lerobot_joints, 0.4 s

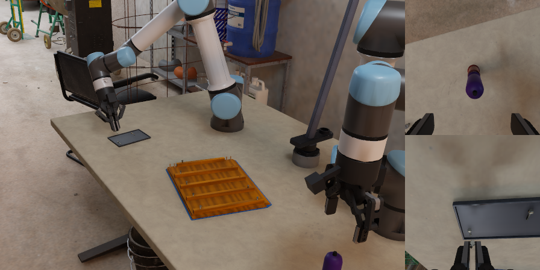R joints -41 20 112 107 65 -138, 544 -525 825, -1 57 -82, -100 -2 0, 6. L joints -34 0 97 98 90 -49, 543 581 1056, 0 0 -100, -26 -97 0, 85. Camera 1157 988 1547, -51 -75 -43, -83 55 4
{"right_j1.pos": -40.9, "right_j2.pos": 19.7, "right_j3.pos": 111.8, "right_j4.pos": 106.8, "right_j5.pos": 65.1, "right_j6.pos": -137.7, "right_grip.pos": 7, "left_j1.pos": -33.7, "left_j2.pos": 0.1, "left_j3.pos": 97.5, "left_j4.pos": 97.8, "left_j5.pos": 90.0, "left_j6.pos": -48.6, "left_grip.pos": 100}

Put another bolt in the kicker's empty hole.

{"right_j1.pos": -32.7, "right_j2.pos": 5.8, "right_j3.pos": 125.8, "right_j4.pos": 121.1, "right_j5.pos": 72.9, "right_j6.pos": -123.1, "right_grip.pos": 6, "left_j1.pos": -33.6, "left_j2.pos": 0.3, "left_j3.pos": 97.3, "left_j4.pos": 97.5, "left_j5.pos": 90.1, "left_j6.pos": -48.6, "left_grip.pos": 100}
